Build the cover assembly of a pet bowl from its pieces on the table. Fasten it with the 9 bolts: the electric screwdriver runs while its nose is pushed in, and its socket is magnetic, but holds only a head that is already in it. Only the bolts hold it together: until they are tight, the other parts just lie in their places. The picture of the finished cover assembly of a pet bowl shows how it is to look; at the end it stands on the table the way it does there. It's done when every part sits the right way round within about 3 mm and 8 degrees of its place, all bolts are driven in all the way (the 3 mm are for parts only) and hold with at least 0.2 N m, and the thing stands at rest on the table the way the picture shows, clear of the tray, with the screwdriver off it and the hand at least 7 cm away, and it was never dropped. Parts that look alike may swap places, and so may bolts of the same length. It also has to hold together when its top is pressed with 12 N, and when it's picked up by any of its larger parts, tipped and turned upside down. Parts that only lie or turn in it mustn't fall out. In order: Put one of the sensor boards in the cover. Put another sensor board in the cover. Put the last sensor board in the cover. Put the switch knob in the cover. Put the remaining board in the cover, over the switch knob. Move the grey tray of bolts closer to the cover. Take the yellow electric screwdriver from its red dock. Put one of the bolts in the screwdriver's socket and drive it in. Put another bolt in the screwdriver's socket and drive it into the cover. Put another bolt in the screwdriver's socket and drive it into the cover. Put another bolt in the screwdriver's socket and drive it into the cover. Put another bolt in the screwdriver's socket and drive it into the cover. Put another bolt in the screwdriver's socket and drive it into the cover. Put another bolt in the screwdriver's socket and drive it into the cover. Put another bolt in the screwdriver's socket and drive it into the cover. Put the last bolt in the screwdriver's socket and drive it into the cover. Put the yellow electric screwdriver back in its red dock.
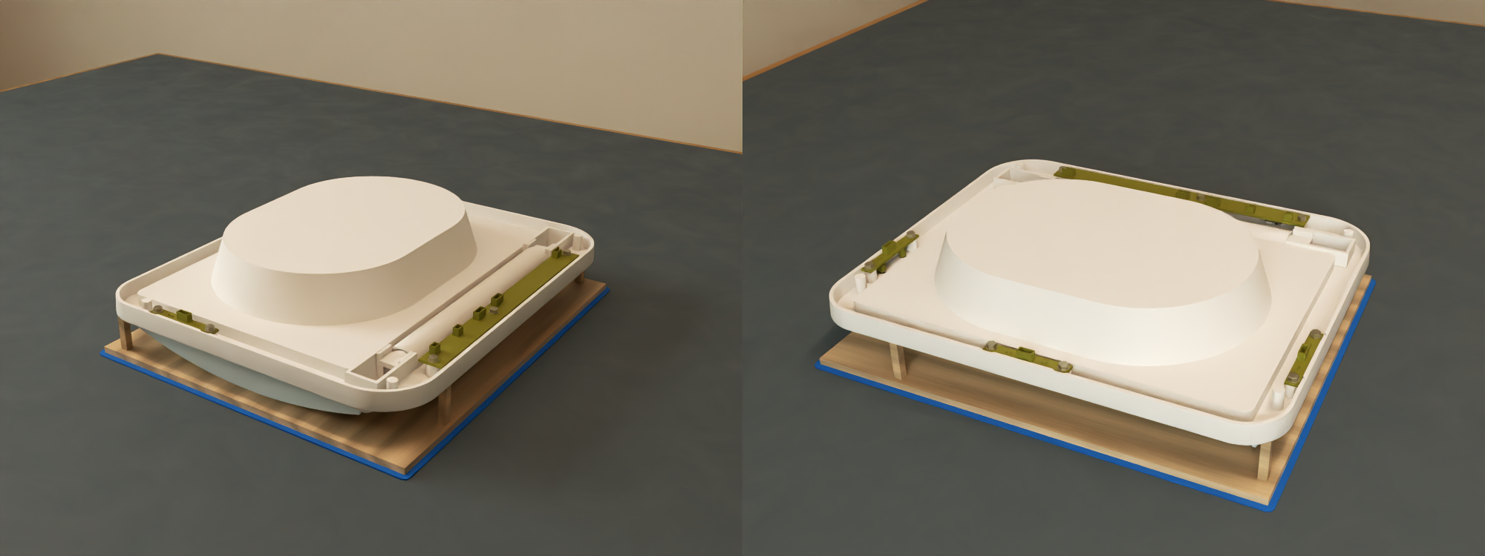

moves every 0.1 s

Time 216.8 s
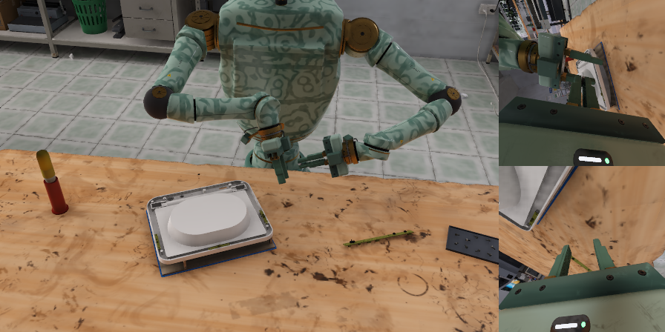C537 R529711515527586458523537590043e441657535 L538697518407534511527587458005e647667555

R503498500
hold
hold
R500499500
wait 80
R500499501
R502495502
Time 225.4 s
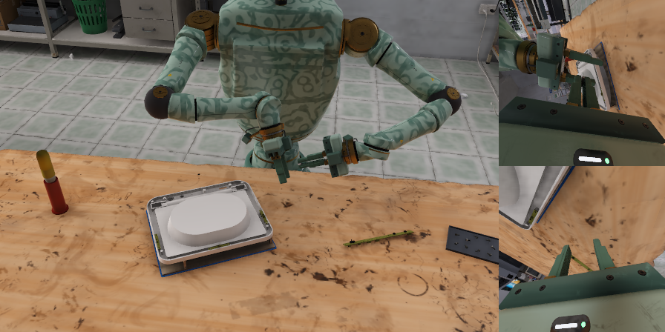C537 R529710515527586457524537590043e442657535 L538697518407534511527587458005e647667555

R504489504
R506483506
R508478507
R510478507
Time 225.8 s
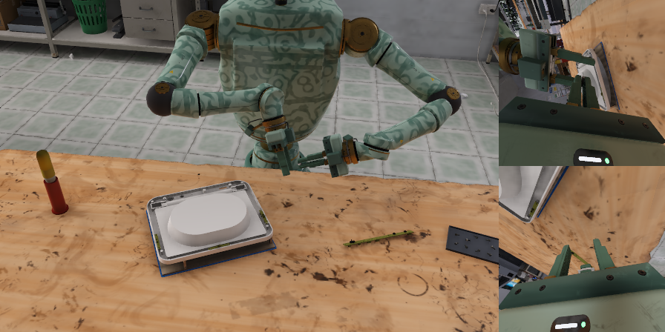C537 R531705517527586457524537590043e444652533 L538697518407534511527587458005e647667555

R512481506
R512487503
R512492501
R511496500
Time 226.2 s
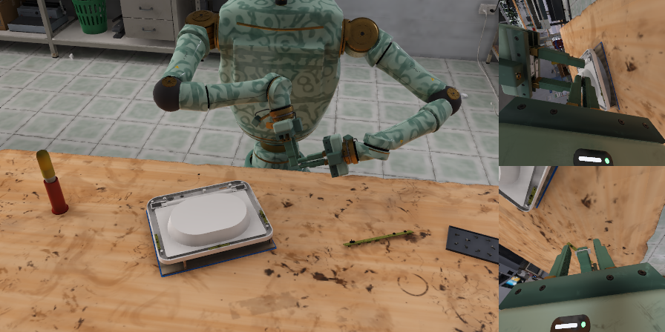C537 R537697519527586457524537590043e450648530 L538697518407534511527587458005e647667555

R509498499
R505498499
R503499500
hold
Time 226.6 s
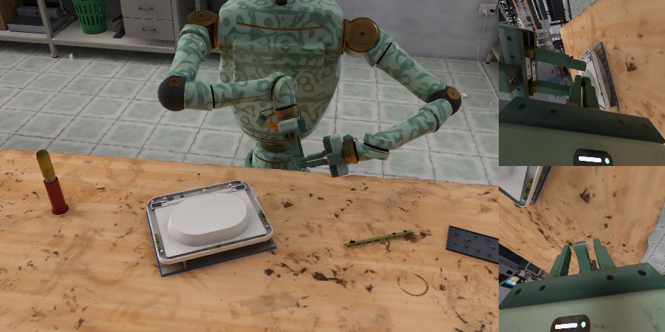C537 R539697518527586457524537590043e453647530 L538697518407534511527587458005e647667555

R501500499
hold
R500499500
R500499501500500500496
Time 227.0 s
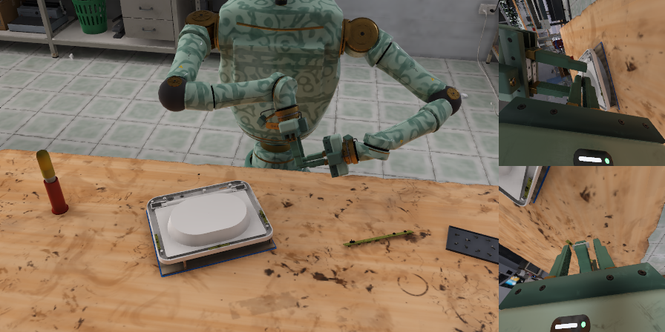C537 R540697518527586458524537590043e453647530 L538697518407534511527587458005e647667555

hold
R500500500500500500496
hold
R500499501500500500496
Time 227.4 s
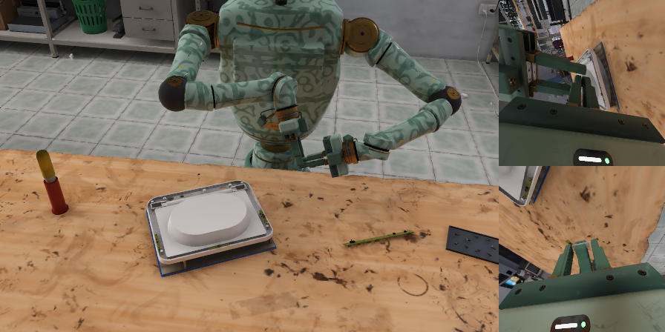C537 R540697518527586458523537590034e453647530 L538697518407534511527587458005e647667555

R500499501
R500499501500500500496
hold
hold
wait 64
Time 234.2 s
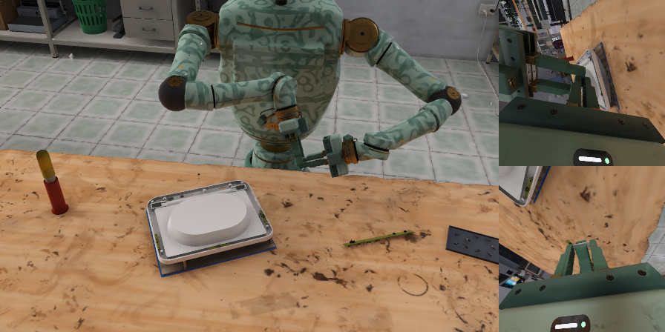C537 R540697518527586457524537590030e453647529 L538697518407534511527587458005e647667555

L500500500500499500515
L500500500500499500512
hold
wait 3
L500499500
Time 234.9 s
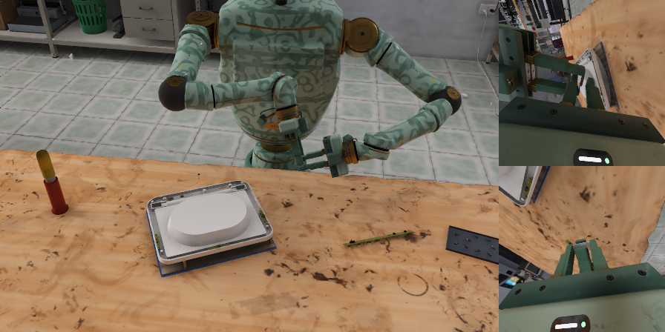C537 R540697518527586458524537590030e453647529 L538697518407534510527587459017e647667555

L502499500
R499500500 L506498500
R498501501 L511496500
R492502502501502500500 L517495498499501499500
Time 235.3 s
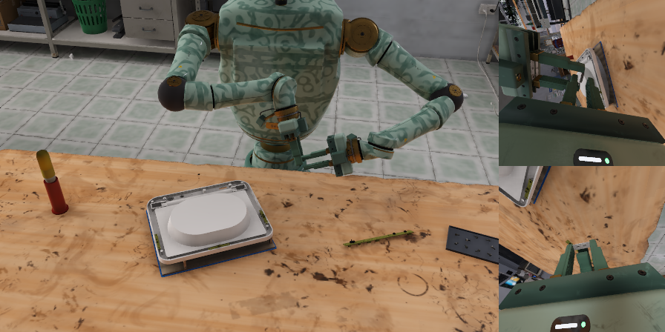C537 R539697518527586458524537590030e453647530 L542696518407534510527587458017e648665557

R482504502503506500500 L523496495497503496500
R472506503506510500500e479503505 L529499491495506491512
R461508503509515500500 L535502485492509486500
R454509502510520501500 L540505481490512482500
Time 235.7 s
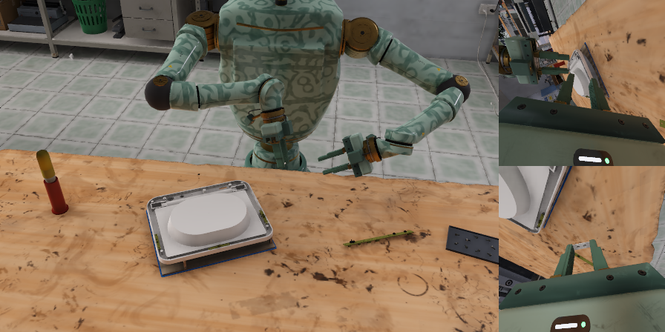C537 R525700519520590462541527587030e443648532 L556696513415550515536577447029e652659557

R450508501511522502500 L542508478489514479500
R449506501513523502500 L542511475488514478500
R448505501514525501500 L540513472488514478500
R450507501514525501500 L539515471487514477500
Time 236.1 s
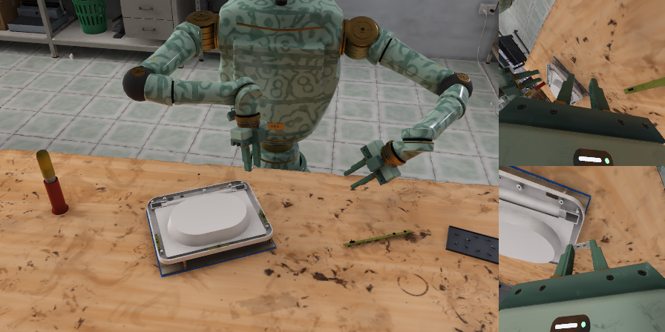C537 R502703519508597476569512571030e428644538 L574701501439577519543553427029e650654551

R454510501513525501500 L537517471487514477500
R458513502513525502500 L537519470488514477500
R462518501513525502500 L535522470487514477500
R469521501512521501500 L533524472487514477500
